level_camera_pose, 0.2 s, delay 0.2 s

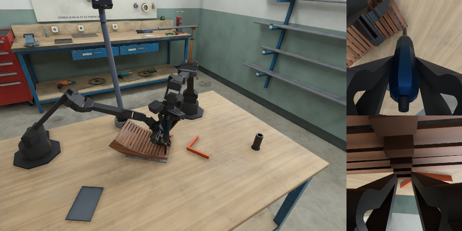R 5 700 806, 69 71 -13, 18 0 98, 17. L -13 535 715, -16 98 -16, 71 0 -70, 27. Camera 751, 2 54 84, 100 -4 0
R501675451569571487518500598017 L497634429484598484571500430027

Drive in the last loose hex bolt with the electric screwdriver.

R501675451569571487518500598007 L497634429484598484571500430017
